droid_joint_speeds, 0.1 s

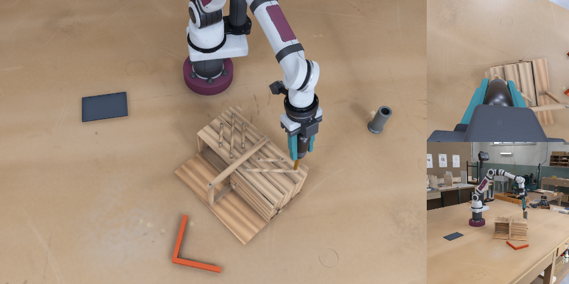R joints -18 27 80 -15 72 -24, 459 172 254, 17 14 -98, 36 -93 -7, 33. Camera 879 -82 1090, -49 5 -87, 13 99 -1

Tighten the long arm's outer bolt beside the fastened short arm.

[0.00, 0.01, 0.03, 0.02, -0.05, 0.01, 1.00]
